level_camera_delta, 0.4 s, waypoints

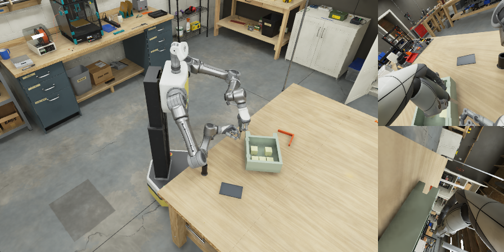R 353 1413 1406, 80 26 -54, 57 -5 82, 0, tips 19 45 122, 20 56 123, 7 48 69, -11 46 61. L 347 1274 1363, -1 100 8, -35 -8 93, 21, tips 16 -31 133, 27 -67 134, 7 -70 134, -11 -46 60. Base. Camera 1554, -1 68 74, 100 1 0

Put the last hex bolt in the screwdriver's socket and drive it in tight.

R496496475t500503499i501495497m500500500r500499500 L499499500500491500485t493466486i497513495m499518491r500501500
